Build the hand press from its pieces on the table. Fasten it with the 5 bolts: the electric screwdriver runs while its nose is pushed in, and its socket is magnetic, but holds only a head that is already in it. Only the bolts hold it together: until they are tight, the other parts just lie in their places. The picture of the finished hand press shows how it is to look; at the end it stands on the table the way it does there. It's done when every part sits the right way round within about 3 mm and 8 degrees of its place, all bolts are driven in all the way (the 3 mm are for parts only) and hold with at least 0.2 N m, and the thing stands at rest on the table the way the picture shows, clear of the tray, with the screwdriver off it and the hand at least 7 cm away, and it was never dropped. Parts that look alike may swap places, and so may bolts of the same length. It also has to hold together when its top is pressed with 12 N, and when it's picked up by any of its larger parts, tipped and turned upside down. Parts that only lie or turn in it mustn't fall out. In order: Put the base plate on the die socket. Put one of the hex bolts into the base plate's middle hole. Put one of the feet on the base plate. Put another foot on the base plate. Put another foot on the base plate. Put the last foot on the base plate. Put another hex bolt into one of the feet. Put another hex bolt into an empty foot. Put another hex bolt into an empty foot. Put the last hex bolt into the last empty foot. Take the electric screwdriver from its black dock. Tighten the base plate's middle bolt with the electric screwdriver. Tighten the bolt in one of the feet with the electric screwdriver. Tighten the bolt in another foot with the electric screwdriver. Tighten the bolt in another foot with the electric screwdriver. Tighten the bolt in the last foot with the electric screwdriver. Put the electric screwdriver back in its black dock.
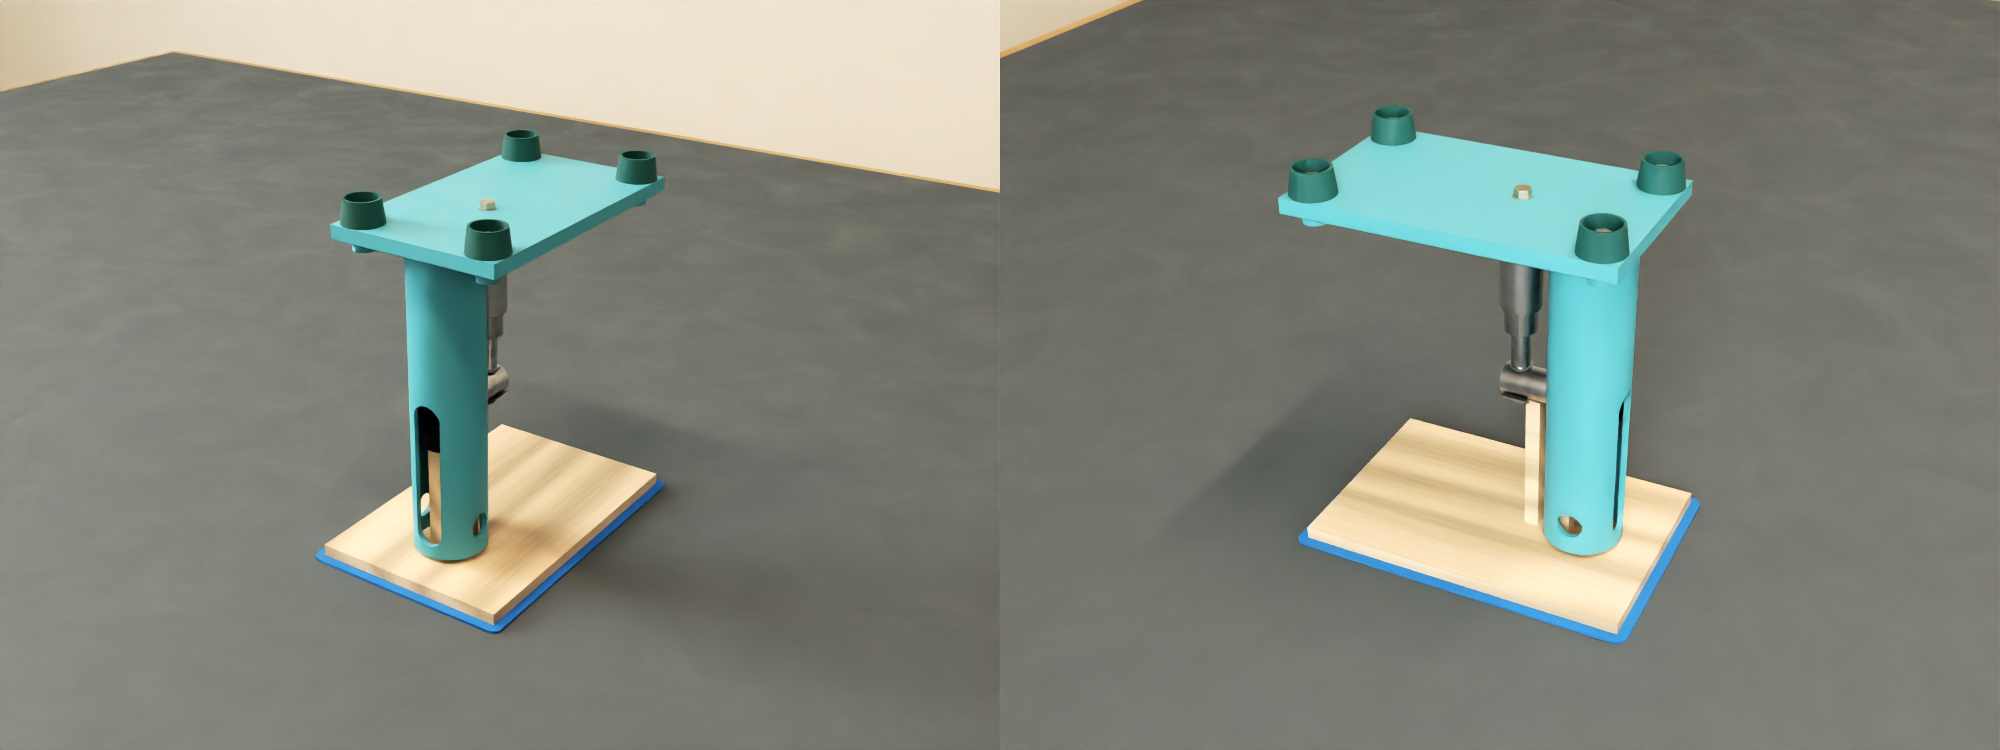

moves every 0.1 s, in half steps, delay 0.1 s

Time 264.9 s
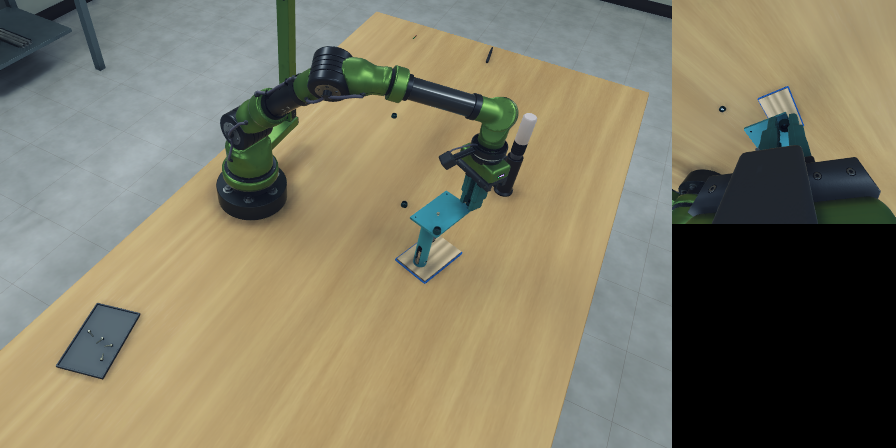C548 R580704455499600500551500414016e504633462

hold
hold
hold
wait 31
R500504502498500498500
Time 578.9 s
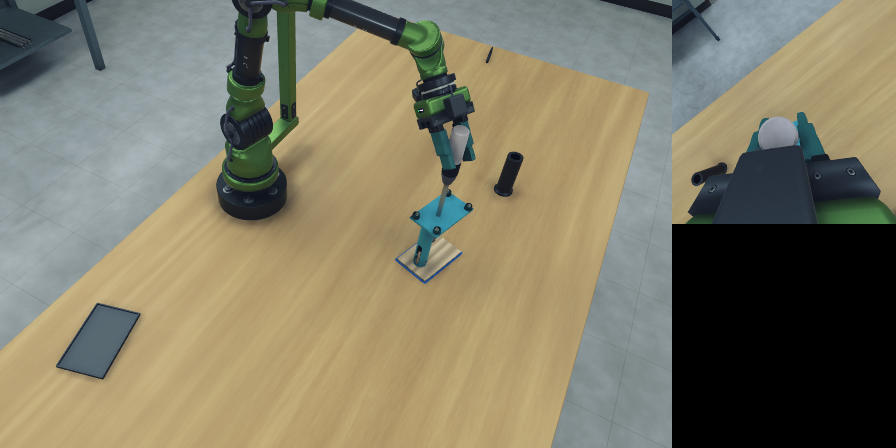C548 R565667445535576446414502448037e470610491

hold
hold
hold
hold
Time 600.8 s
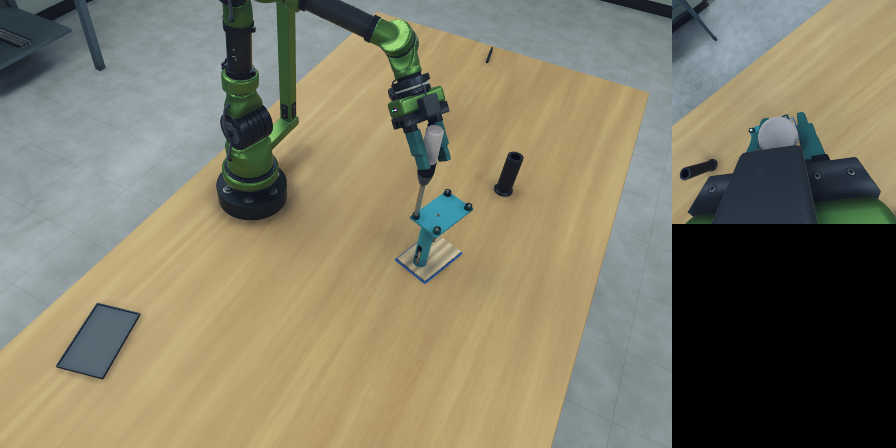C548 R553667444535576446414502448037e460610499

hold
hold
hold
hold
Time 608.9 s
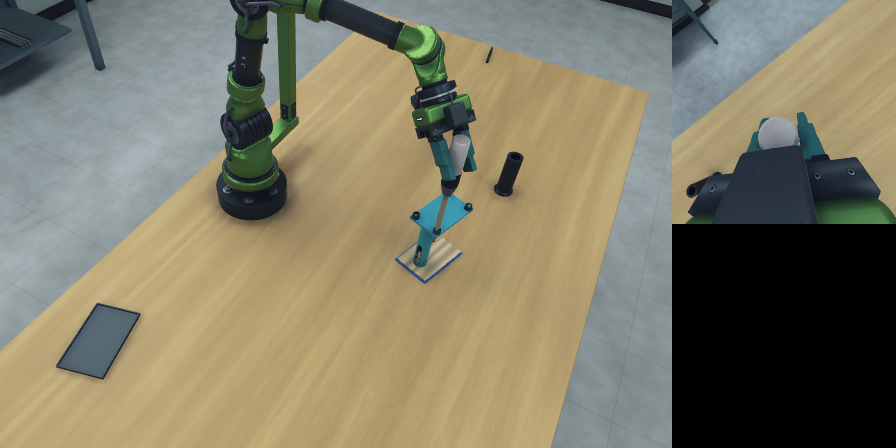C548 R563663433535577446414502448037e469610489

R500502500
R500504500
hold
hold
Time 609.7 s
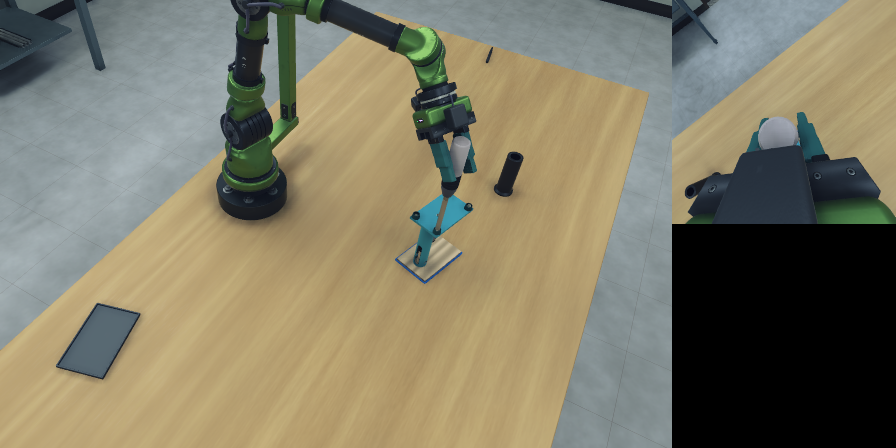C548 R563664434535576446414502448037e470610489

hold
R500500500
R496502497
hold
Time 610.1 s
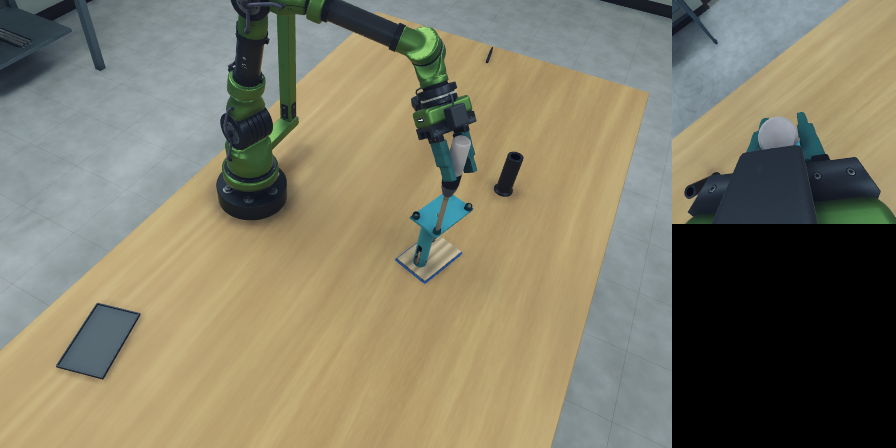C548 R563664433535576446414502448037e470610489

R498502498
R500504500
R500506500
R502508500
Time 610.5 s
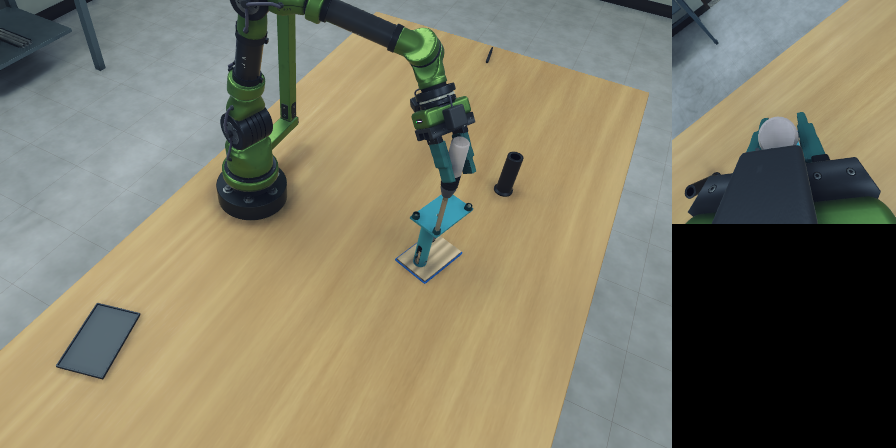C548 R563665433535576446414502448037e469610489

R502508502
R500506502
R498506502
hold
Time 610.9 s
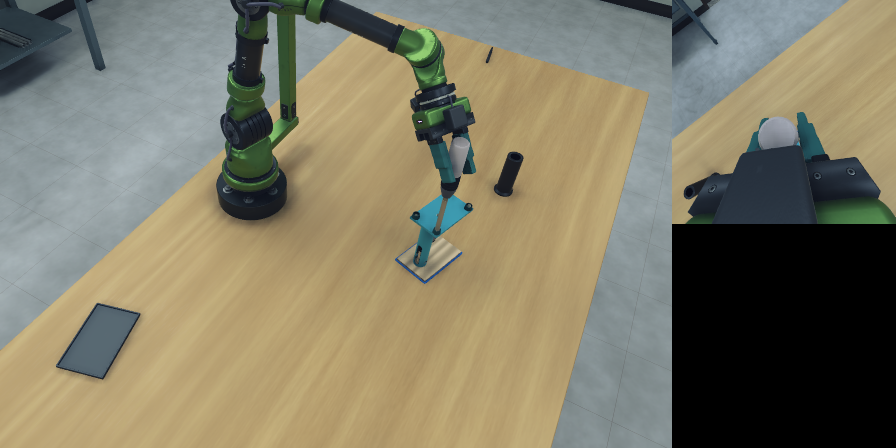C548 R563665433535576445414502448037e469610490

R496506500
R498506498
R498506496
R500508496
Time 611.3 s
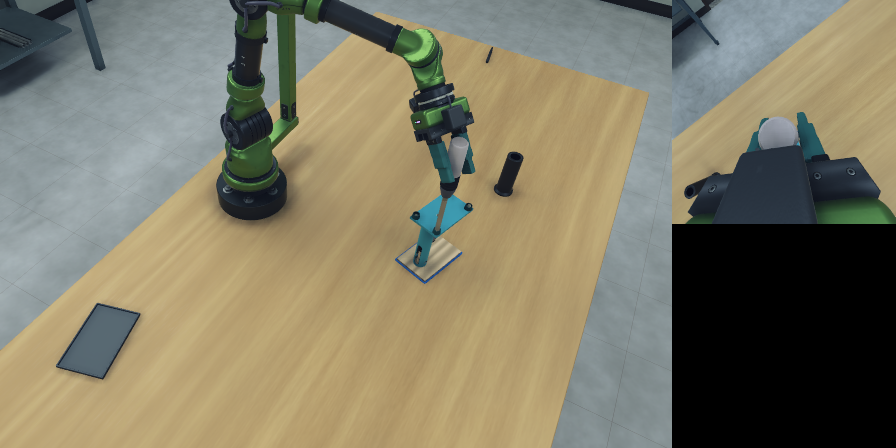C548 R563665433535576446415503448037e469610490

R502508496
R504506498
R504506500
R502506504
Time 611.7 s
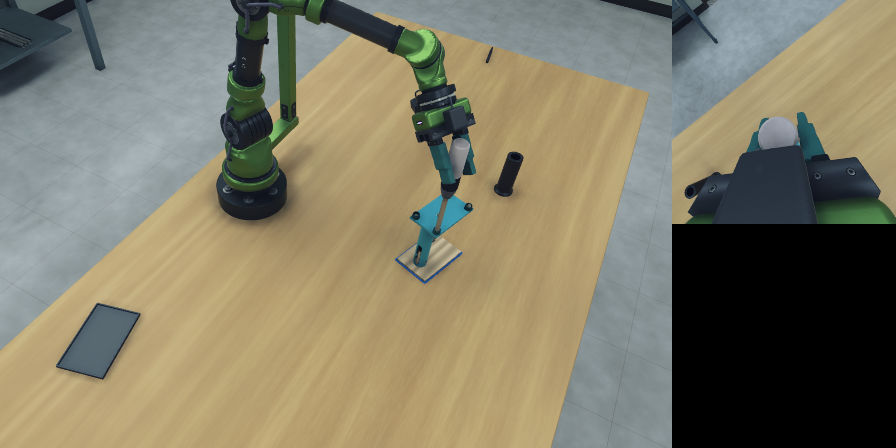C548 R563665433535577446414502448037e470610489

R500506504
R497506504
R494506503
R494506501
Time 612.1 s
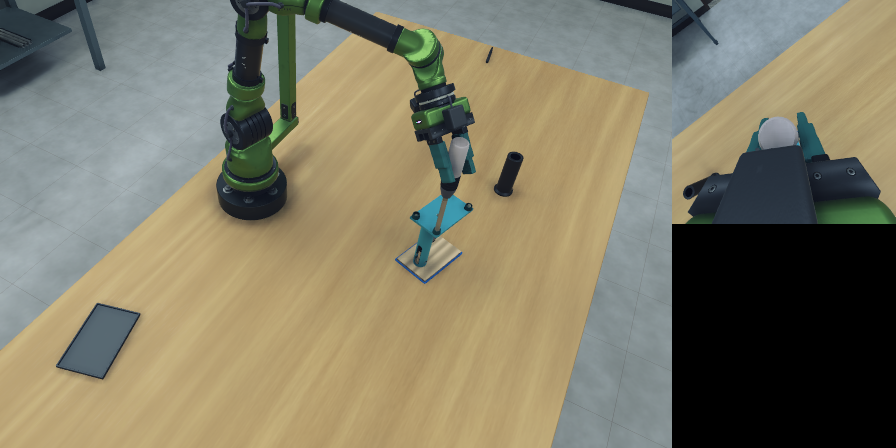C548 R563665434535576445415502448037e469610490

R496506497
R498506496
R502506498
R502506500
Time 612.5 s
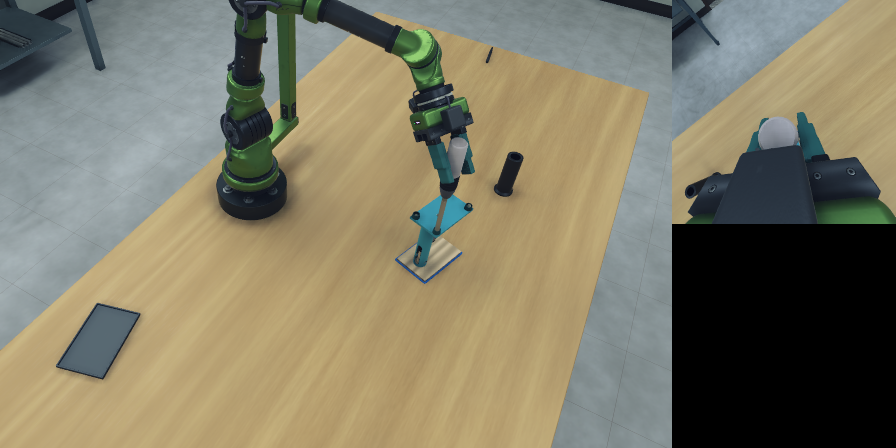C548 R562665433535576446414503448037e469610490

hold
R500506502
hold
hold
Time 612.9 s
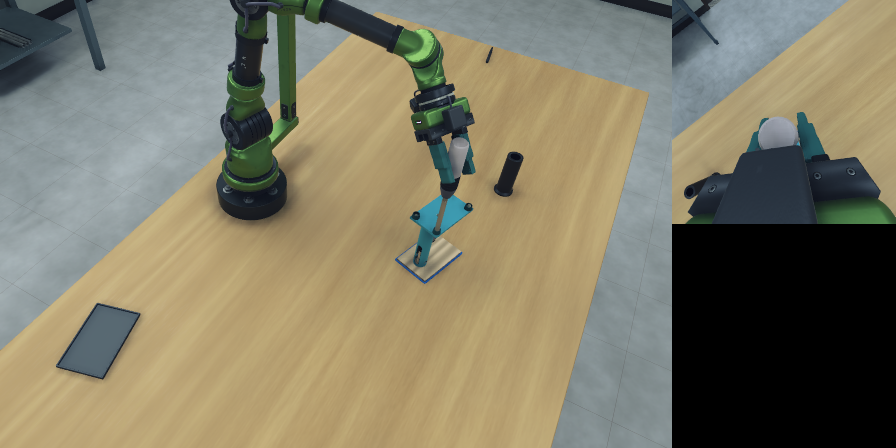C548 R563665433535576446414502448037e469610490

R500506500
hold
hold
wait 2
R500508500
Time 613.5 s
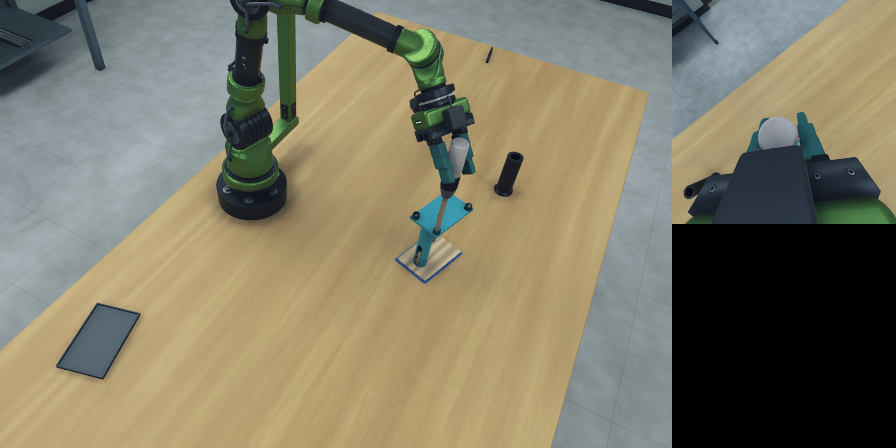C548 R563665433535576446414502448037e469610490

hold
hold
R500508498
hold
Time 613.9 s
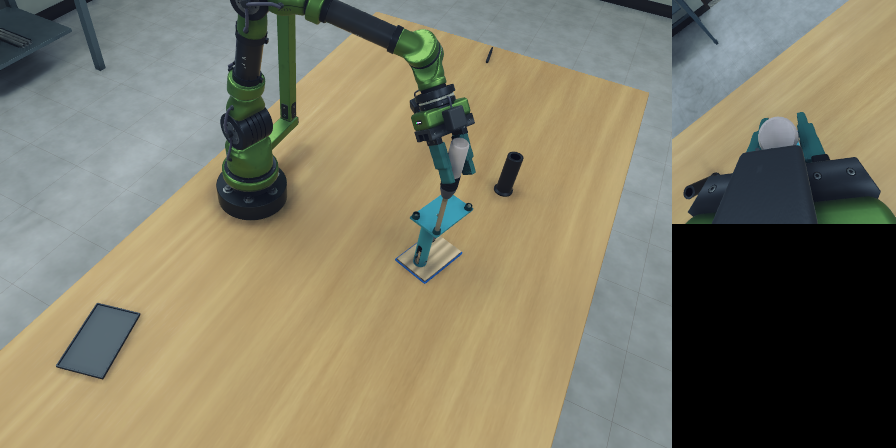C548 R563665433535576446414502448037e469610490

hold
R500508500
hold
hold
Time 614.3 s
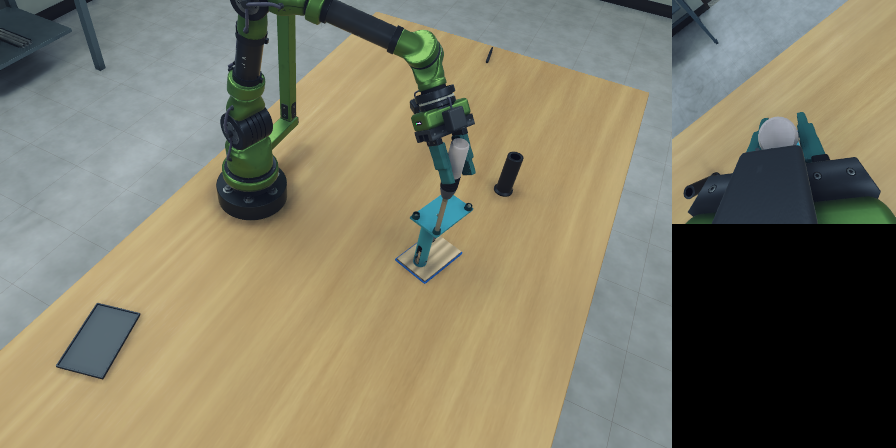C548 R563665433535576446414502448037e470610489

hold
hold
hold
hold
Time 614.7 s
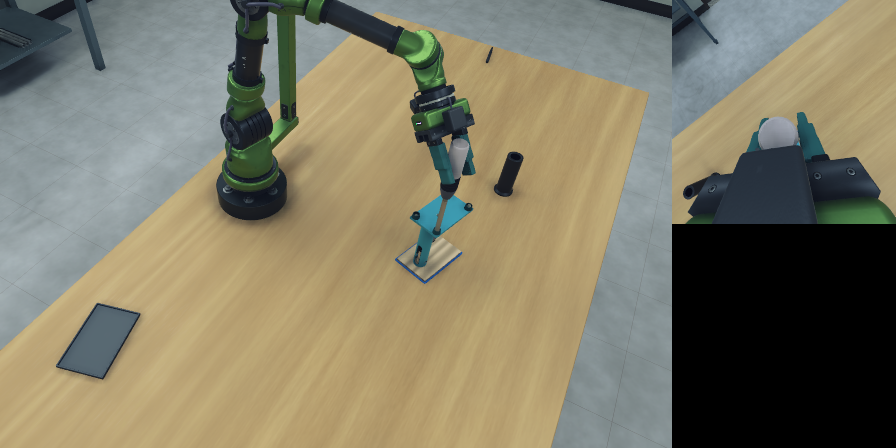C548 R563666433535576446414502448037e470610489

hold
hold
R500508498
hold
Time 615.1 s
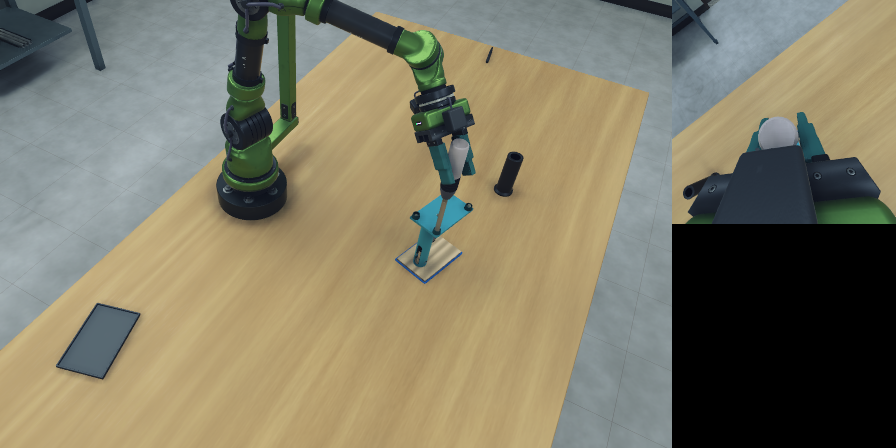C548 R563666433535576446414502448037e470610489

hold
hold
hold
hold
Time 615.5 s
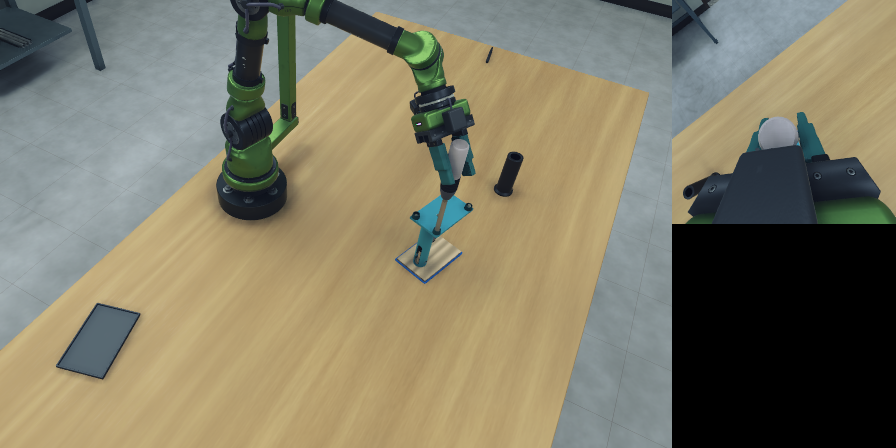C548 R563666433535577446414503448037e470610489

R500508500
hold
hold
hold
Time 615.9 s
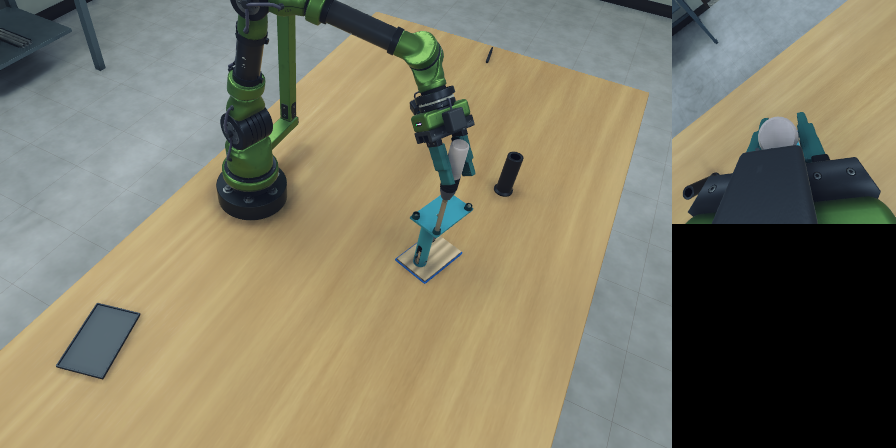C548 R563666433535576446414502448037e470610489

R500508500
hold
hold
hold
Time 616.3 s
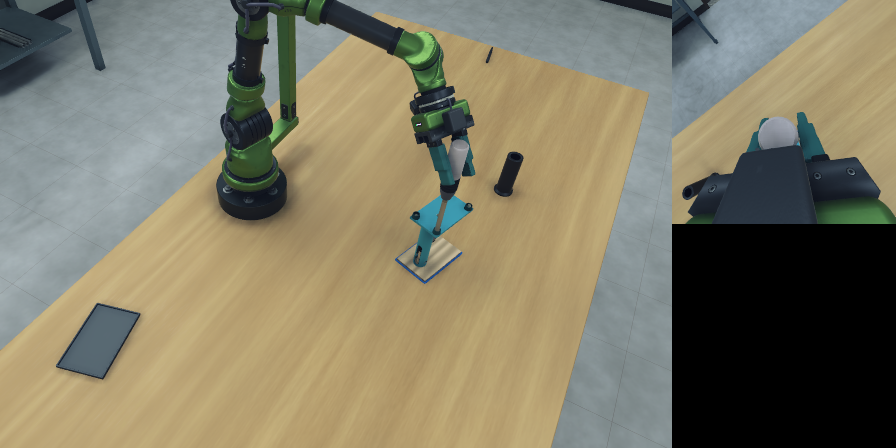C548 R563666433535576446415502448037e470610489

R500508500
hold
hold
R500508498
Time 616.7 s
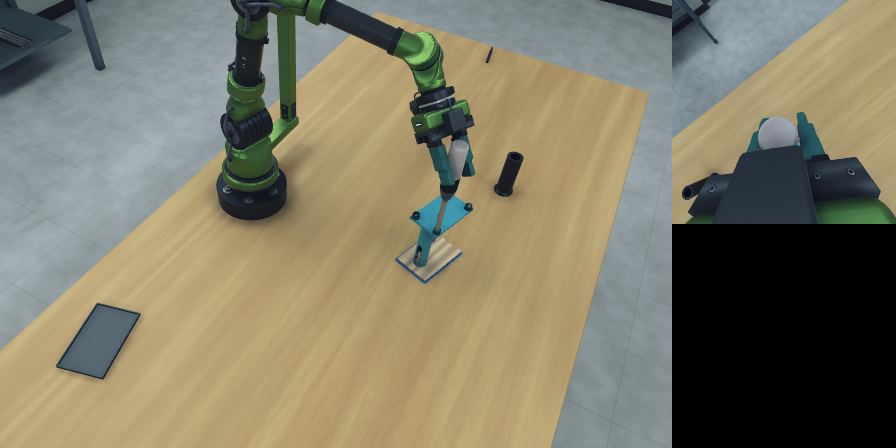C548 R563666433535576446415502448037e470610489

hold
hold
hold
hold
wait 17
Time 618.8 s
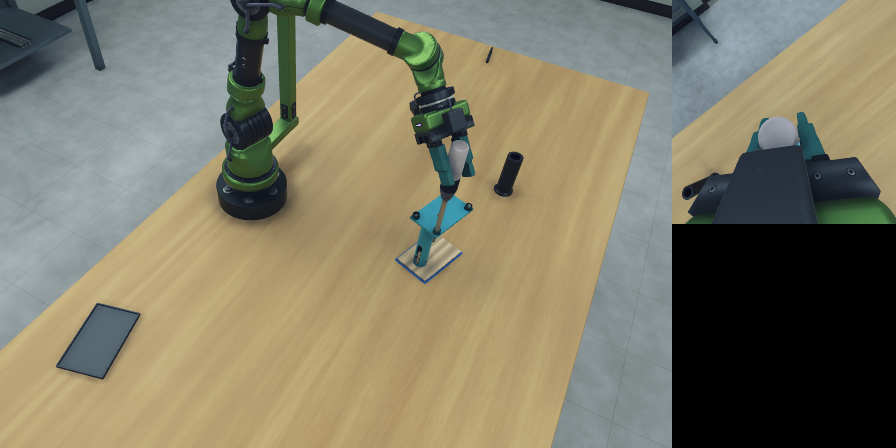C548 R563666433535576446415502448037e470610489

hold
hold
hold
hold
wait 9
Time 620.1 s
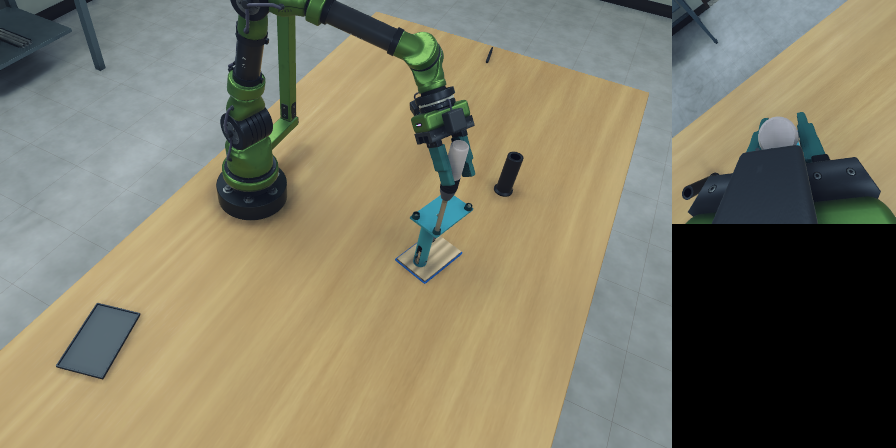C548 R563666433535576446415502448037e470610489

hold
hold
hold
hold
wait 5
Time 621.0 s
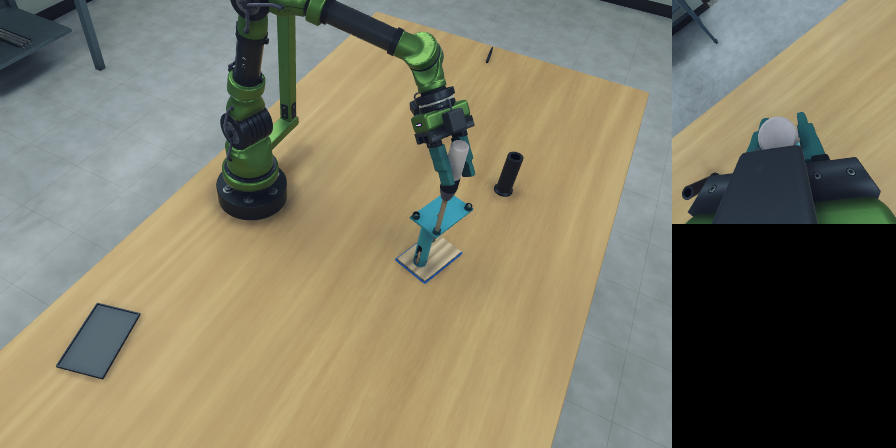C548 R563666433535576446415502448037e470610489

hold
hold
hold
hold
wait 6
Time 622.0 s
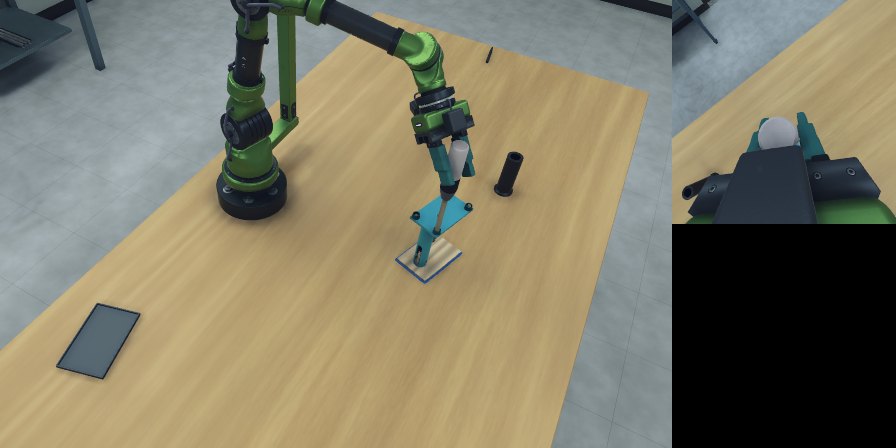C548 R563666433535576446415502448037e470610489

hold
hold
hold
hold
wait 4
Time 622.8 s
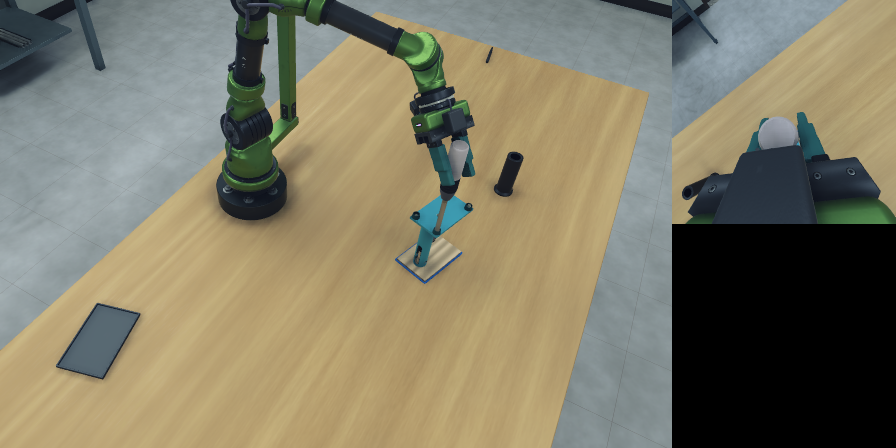C548 R563666433535576446415502448037e470610489

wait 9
R498506500
R498496500
R498484500
R498474498
R500462500
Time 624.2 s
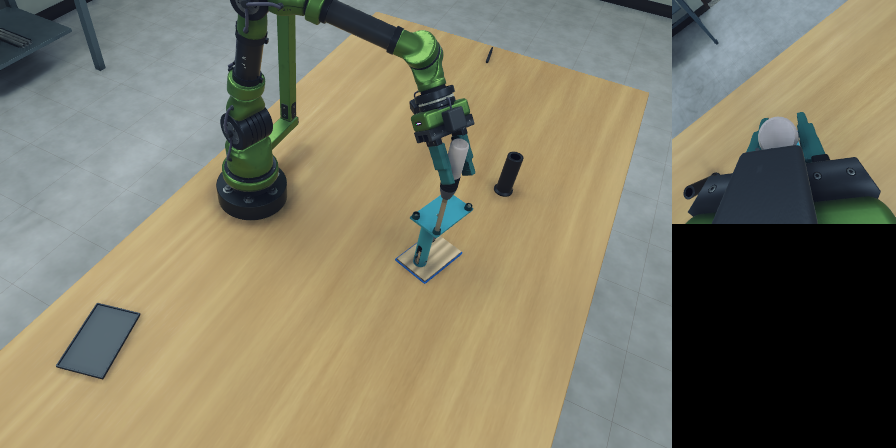C548 R563664433535577446414503448037e469610490

R507476505
R516490514
R529496525
R543496535
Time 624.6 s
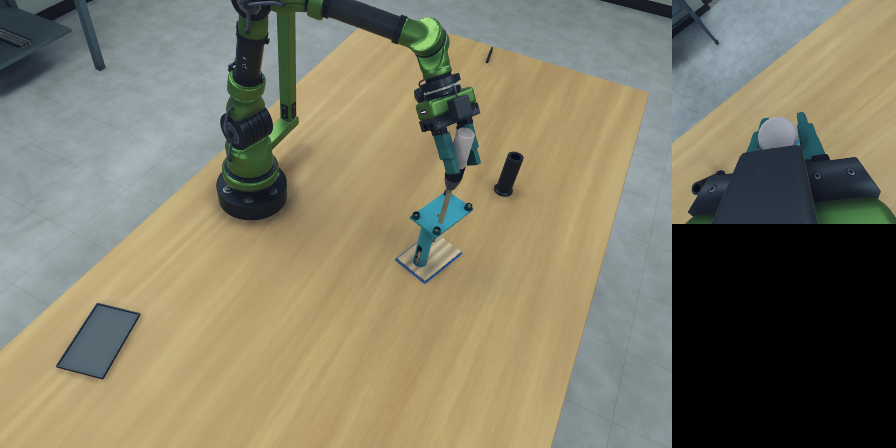C548 R566660436535577446414502448037e471611489

R556496548e537510473
R563498557
R556500550
R545504543
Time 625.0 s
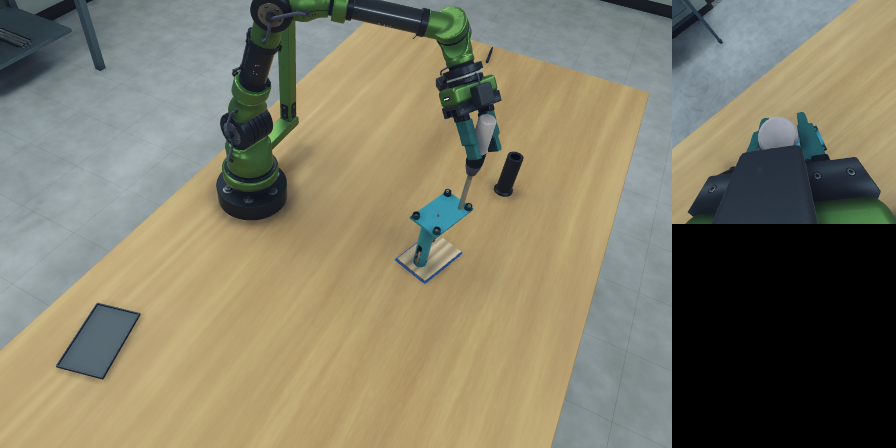C548 R578660447535577446414502449037e481613484

R527510525
R514512512
R504508503
hold
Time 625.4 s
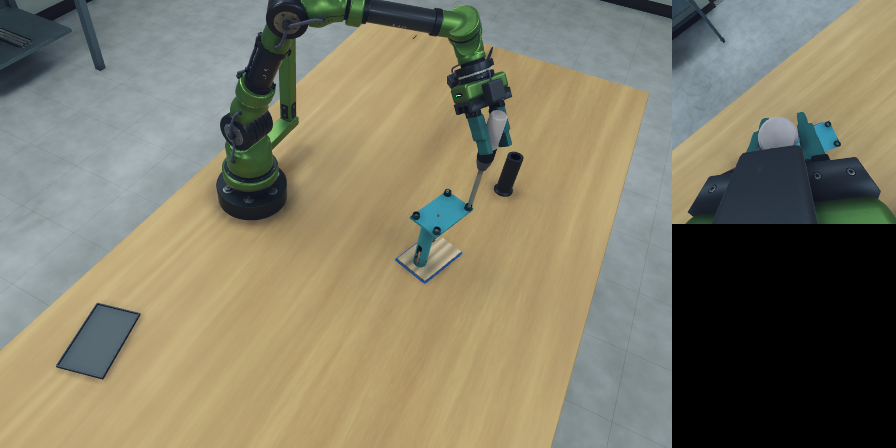C548 R582662450535576446414503449037e484615483

R500498500
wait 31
R500500500
R498502502
R498504502
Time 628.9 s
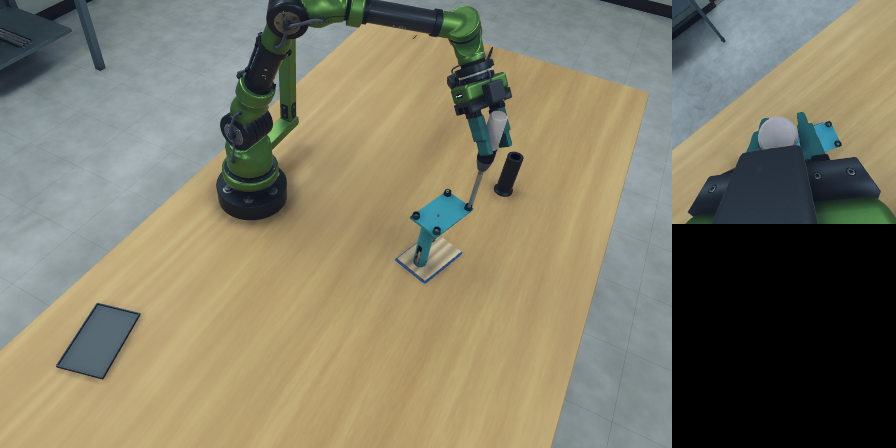C548 R582663450535576446414503448037e484615483

R498504502
R498504500
R500504500
R500504500
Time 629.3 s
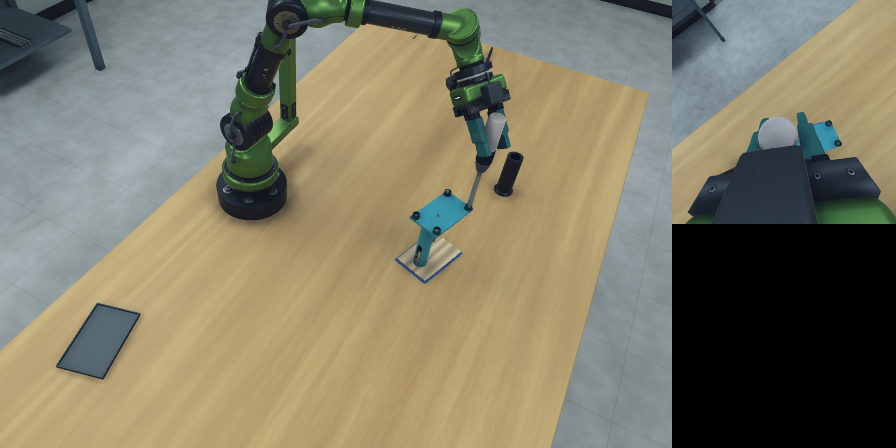C548 R582664451535576446414503448037e484615483

hold
R498502502
R498502504
hold
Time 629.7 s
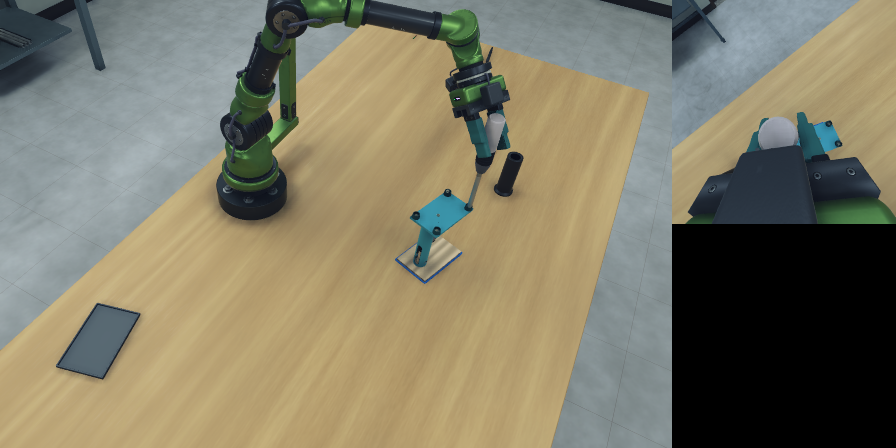C548 R582664451535576445414503448037e484614483

R498502504
hold
hold
hold
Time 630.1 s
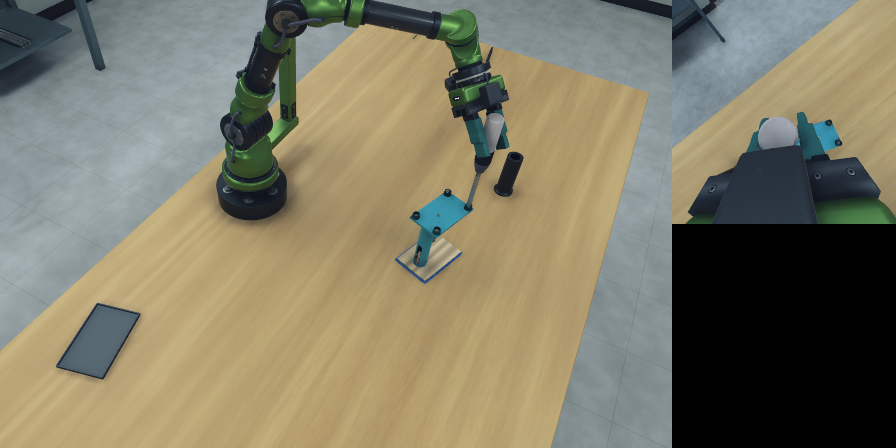C548 R582664451535576445414502448037e484614483

R500502500
hold
R502504498
R502506498
R500506500
R500506500
R500506500
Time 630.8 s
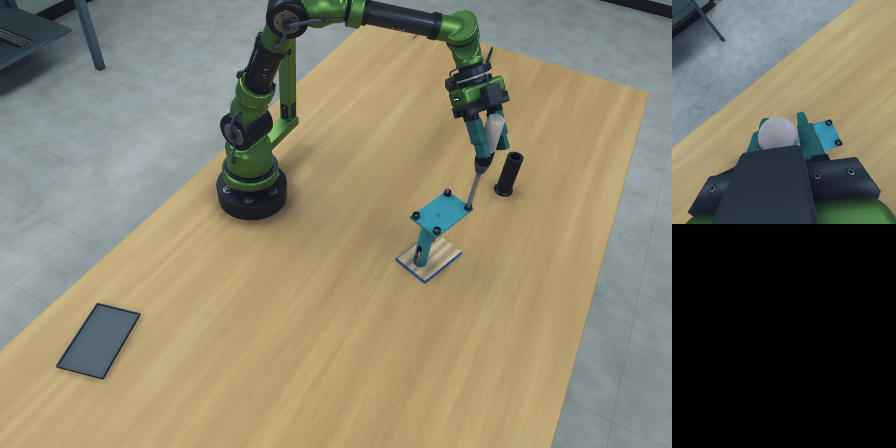C548 R582665451535576446414502448037e484614483

hold
R500506500
hold
R500508500
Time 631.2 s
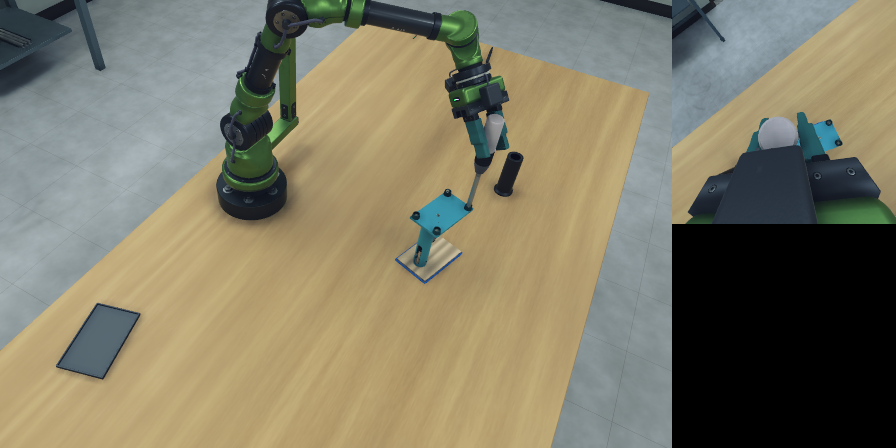C548 R582665451535576446414502448037e484614483

hold
hold
hold
hold
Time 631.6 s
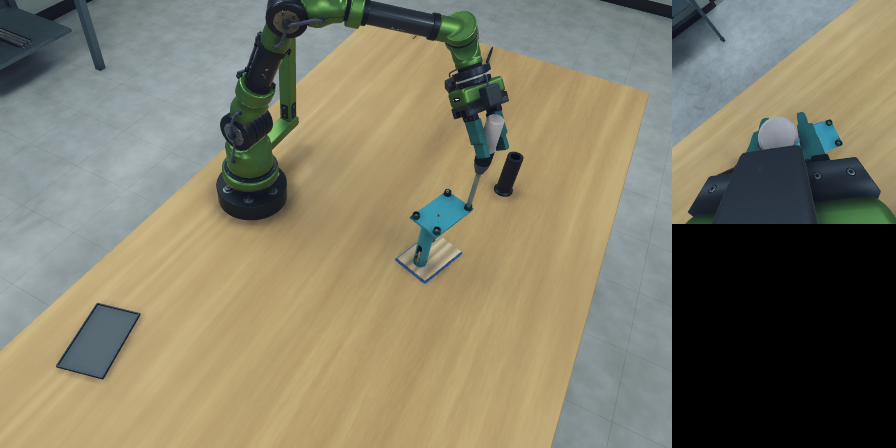C548 R582665451535576445414502448037e484614483

hold
hold
R500508500
hold
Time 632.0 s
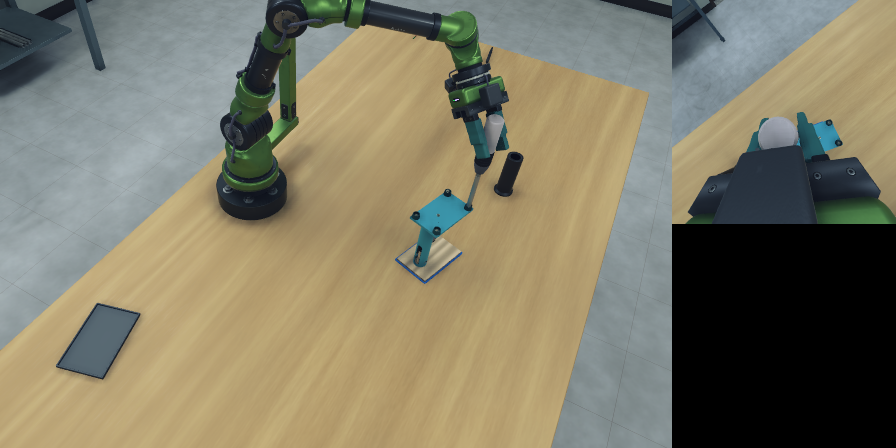C548 R582665451535576445414502448037e484614483

hold
hold
R500508500
hold
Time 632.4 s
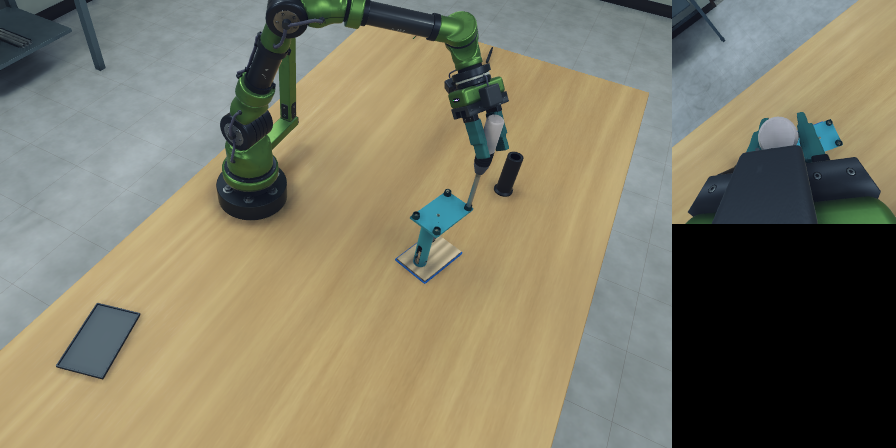C548 R582665451535576445414502448037e484614483

hold
hold
hold
R498508498
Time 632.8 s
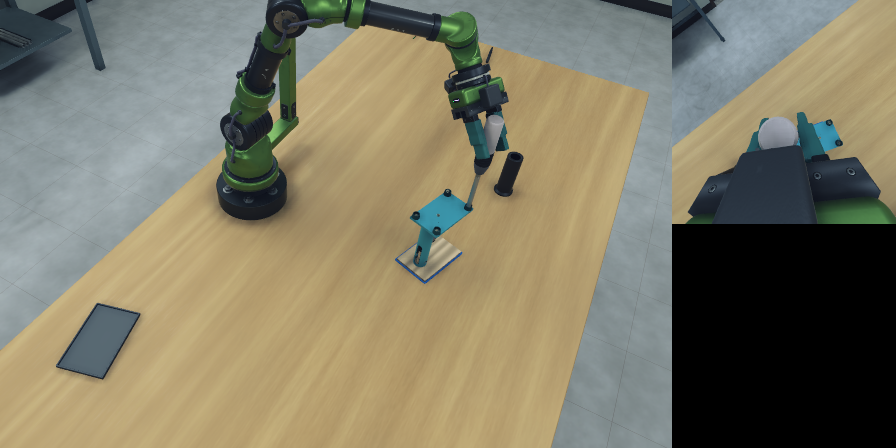C548 R582666451535576445414502448037e484614483

hold
hold
R500506500
hold
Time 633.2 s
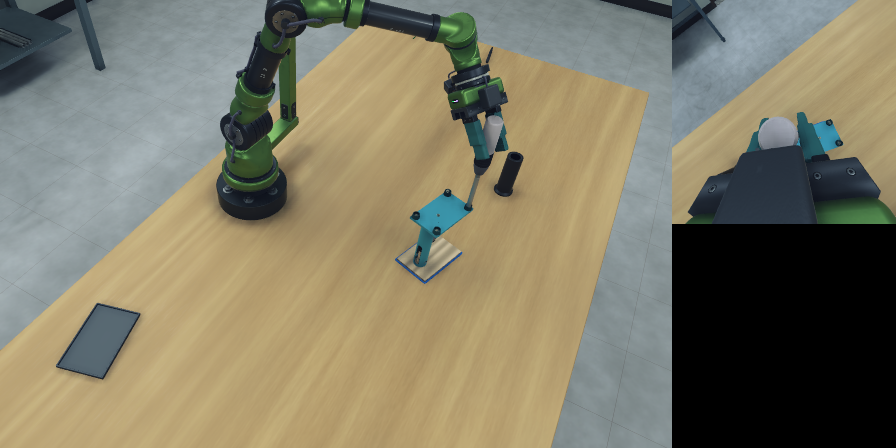C548 R582666451536576446414503448037e484614483

R500508500
hold
hold
hold
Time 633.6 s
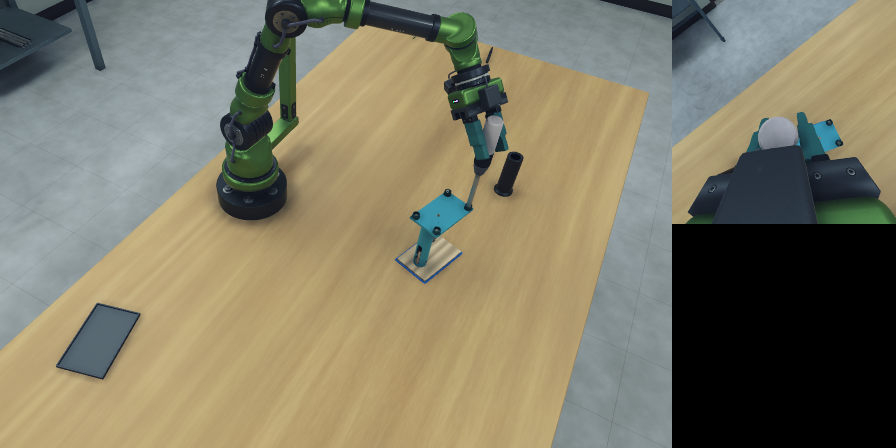C548 R582666451535576446414503448037e484614483

hold
hold
R500508500
hold
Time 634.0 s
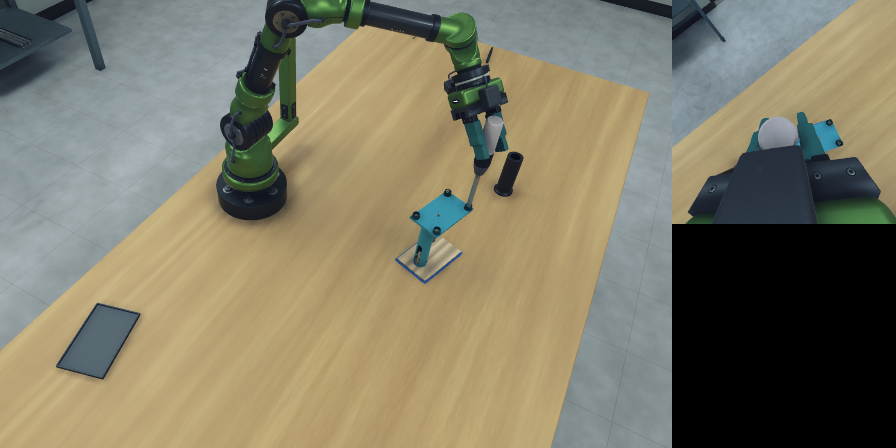C548 R582666451535576446414503448037e484614483

hold
hold
hold
hold
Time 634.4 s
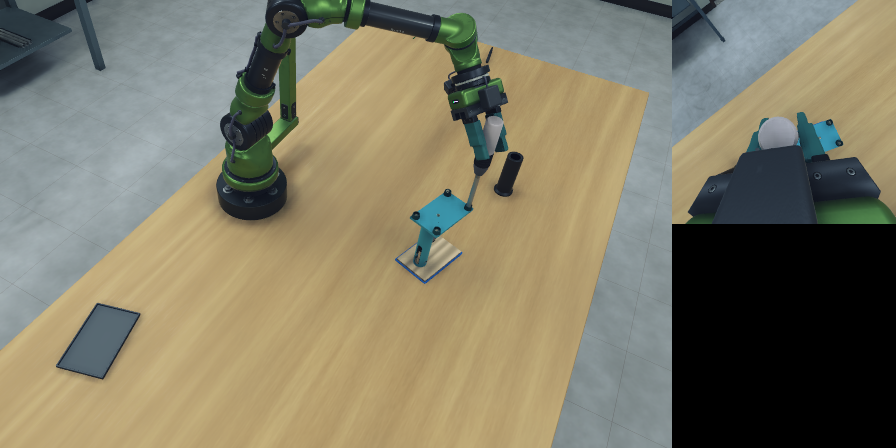C548 R582666451535576445414503448037e484614483

hold
hold
R500508500
hold
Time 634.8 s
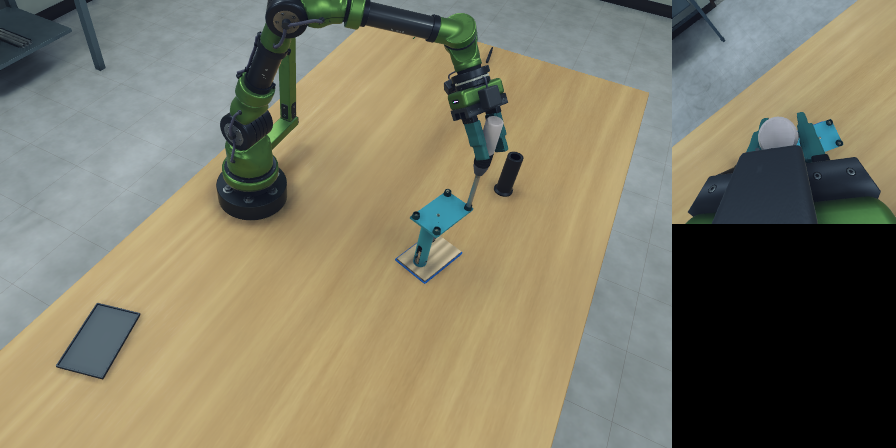C548 R582666451535576445414503448037e484614483

hold
hold
R500506498
hold
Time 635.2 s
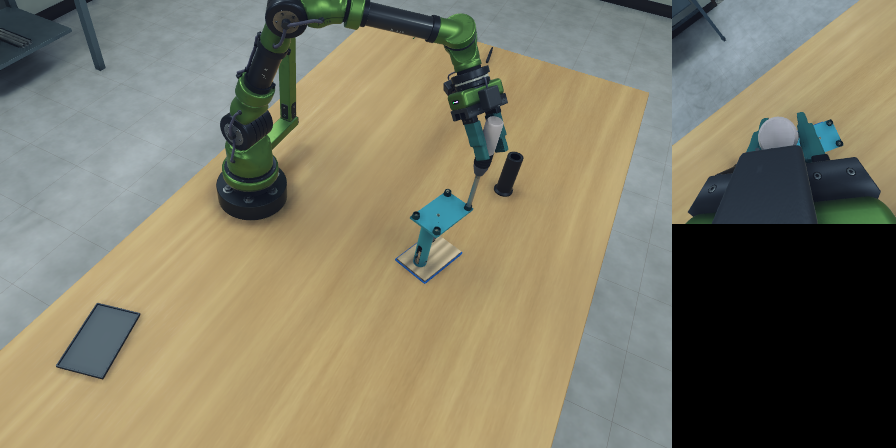C548 R582666451535576446415503448037e484614483

hold
hold
R500508500
hold
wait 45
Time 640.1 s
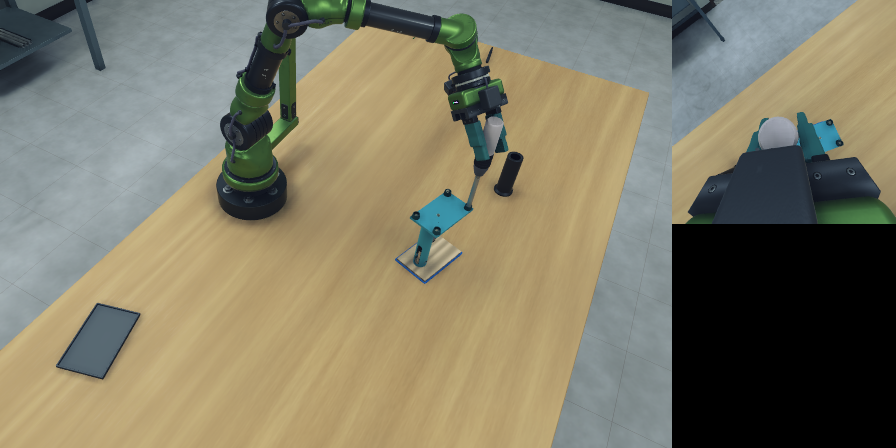C548 R582666451535576445414502448037e484615483

hold
hold
hold
hold
